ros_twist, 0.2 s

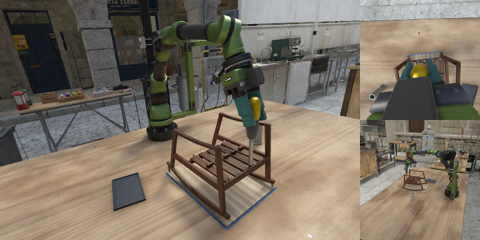R 579 28 248, 36 7 -93, 18 -98 0, 39. Camera 871 -317 416, -84 41 -35, 47 88 -9

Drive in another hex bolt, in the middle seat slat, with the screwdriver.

twist: {linear: {x: 0.000, y: -0.007, z: -0.010}, angular: {x: 0.00, y: 0.00, z: 0.00}}
gripper: {position: 0.029}
